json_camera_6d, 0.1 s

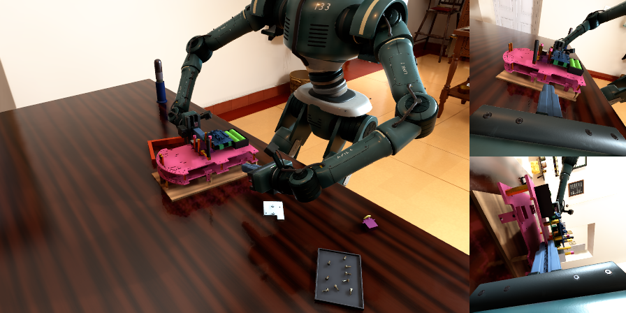R -97 -52 1178, 52 44 -74, 0 -86 -51, 3. L 33 31 989, -60 -16 78, 78 -32 54, 0. Base. Camera 634, 0 -86 -51
{"right": {"position": [-0.097, -0.052, 1.178], "rotation": [0.857, -0.264, 0.443, -0.001, -0.860, -0.510], "gripper": 0.003}, "left": {"position": [0.033, 0.031, 0.989], "rotation": [-0.162, -0.935, -0.317, 0.783, -0.317, 0.536], "gripper": 0.000}, "base": [0.000, 0.000, 0.000]}

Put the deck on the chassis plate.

{"right": {"position": [-0.097, -0.053, 1.179], "rotation": [0.857, -0.265, 0.441, -0.007, -0.863, -0.505], "gripper": 0.000}, "left": {"position": [0.033, 0.031, 0.989], "rotation": [-0.162, -0.935, -0.317, 0.783, -0.317, 0.536], "gripper": 0.000}, "base": [0.000, 0.000, 0.000]}
